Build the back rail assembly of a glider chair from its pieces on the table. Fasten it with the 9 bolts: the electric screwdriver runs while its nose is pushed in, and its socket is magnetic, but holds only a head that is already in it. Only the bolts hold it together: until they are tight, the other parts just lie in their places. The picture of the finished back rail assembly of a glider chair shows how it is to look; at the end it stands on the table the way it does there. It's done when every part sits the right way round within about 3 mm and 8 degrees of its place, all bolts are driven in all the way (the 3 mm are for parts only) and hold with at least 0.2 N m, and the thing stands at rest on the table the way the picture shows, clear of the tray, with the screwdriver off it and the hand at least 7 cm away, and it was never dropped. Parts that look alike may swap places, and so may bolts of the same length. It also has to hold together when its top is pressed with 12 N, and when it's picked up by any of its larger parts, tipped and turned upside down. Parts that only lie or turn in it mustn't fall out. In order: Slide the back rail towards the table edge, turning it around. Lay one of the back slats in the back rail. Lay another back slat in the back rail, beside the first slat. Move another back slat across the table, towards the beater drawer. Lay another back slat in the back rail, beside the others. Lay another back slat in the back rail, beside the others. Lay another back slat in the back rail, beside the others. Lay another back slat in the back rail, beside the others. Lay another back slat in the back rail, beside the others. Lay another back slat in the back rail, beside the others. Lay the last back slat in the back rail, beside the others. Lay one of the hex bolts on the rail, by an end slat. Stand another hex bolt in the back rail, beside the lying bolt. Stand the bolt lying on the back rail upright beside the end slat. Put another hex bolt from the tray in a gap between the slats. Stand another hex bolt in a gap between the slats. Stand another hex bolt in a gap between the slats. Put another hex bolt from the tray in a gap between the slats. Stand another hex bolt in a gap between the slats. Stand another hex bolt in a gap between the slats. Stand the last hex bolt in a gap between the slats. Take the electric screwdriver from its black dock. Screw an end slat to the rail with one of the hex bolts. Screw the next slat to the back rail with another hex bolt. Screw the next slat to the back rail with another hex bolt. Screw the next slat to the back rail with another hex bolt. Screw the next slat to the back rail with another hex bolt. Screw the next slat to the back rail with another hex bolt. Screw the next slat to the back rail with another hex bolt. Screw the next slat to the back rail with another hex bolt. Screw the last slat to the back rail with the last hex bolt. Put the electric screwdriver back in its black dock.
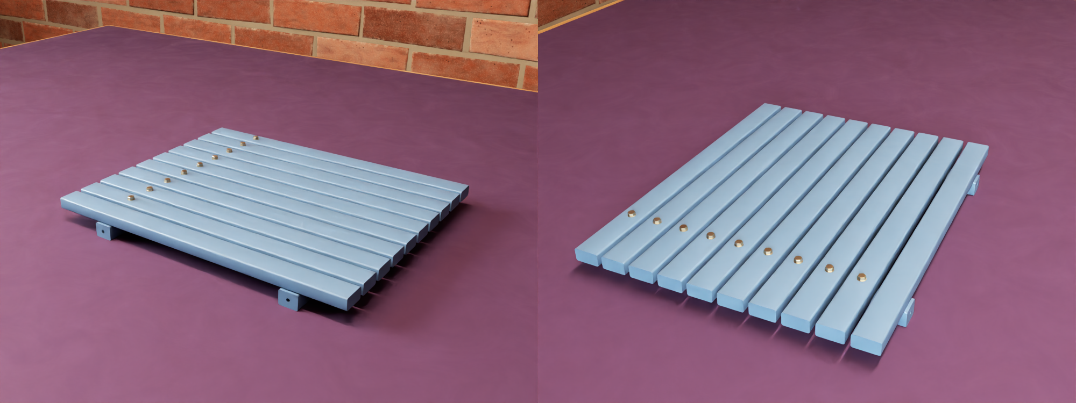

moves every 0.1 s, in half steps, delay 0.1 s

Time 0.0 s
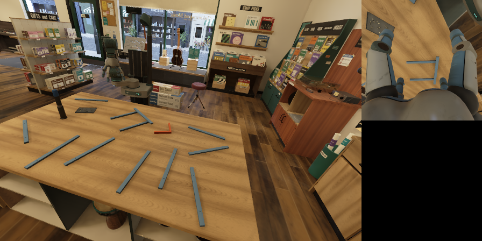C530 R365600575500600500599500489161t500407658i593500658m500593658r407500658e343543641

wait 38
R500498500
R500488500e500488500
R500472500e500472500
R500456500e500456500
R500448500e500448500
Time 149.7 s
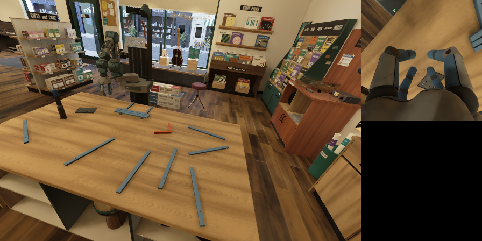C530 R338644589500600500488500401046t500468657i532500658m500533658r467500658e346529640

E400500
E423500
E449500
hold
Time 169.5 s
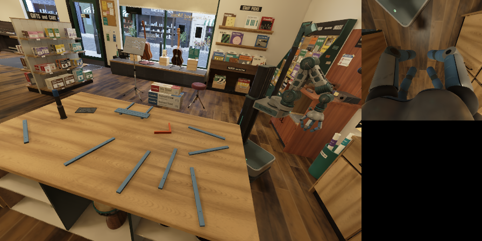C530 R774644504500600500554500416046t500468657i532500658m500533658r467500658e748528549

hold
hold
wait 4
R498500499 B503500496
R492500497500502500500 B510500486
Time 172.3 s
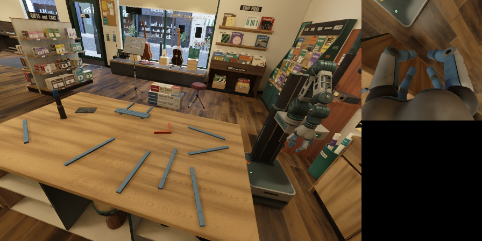C530 R707644438500600500475500403046t500468657i532500658m500533658r467500658e722528487

R520500488500494500500 B516500498
R511502492 B525500498
R503502495500498500500 B533500498
R502500498 B541500498
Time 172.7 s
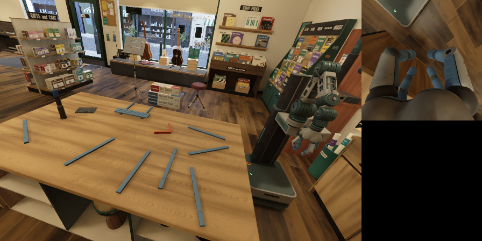C530 R708644430499600500478500402046t500468657i532500658m500533658r467500658e722528480

R502500498 B548500498
B555500498
B560500497
R498500498 B564500496
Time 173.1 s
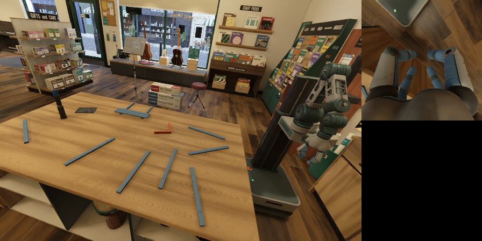C530 R703644407499600500478500403046t500468657i532500658m500533658r467500658e716528453

R498500500 B566500495
B568500495
R498500502 B568500496
R498500500 B567500496
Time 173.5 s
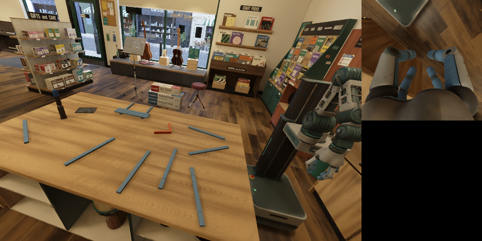C530 R696644379499600500477500403046t500468657i532500658m500533658r467500658e709528424

B565500495
B561500495
B556500496
B551500497
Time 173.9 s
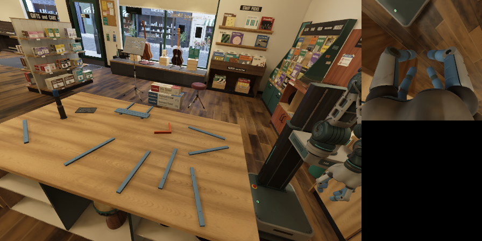C530 R689644355500600500475500403046t500468657i532500658m500533658r467500658e704528404

R502500500 B545500497
B537500497
B529500498
R502498501 B520500499
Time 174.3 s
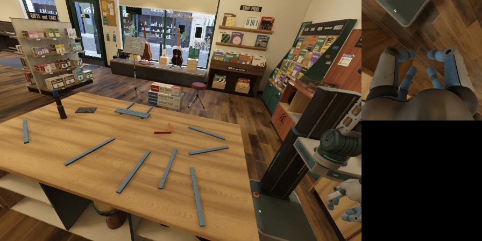C530 R683644334500600501474500403046t500468657i532500658m500533658r467500658e698528382

B511500500
B503500499
R499498502 B500500494
R493500506500502500500 B501500487
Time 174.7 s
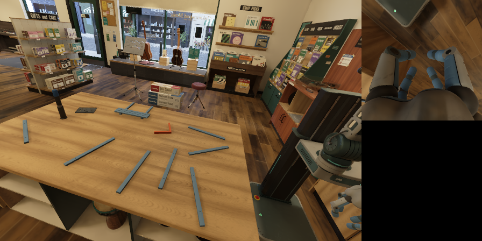C530 R682644330500600500474500403046t500468657i532500658m500533658r467500658e698528379

R485500508500504500500 B502500480
R482500511500506500500 B503500473
R481500514500506500500 B504500467
R483500513500506500500 B505500461
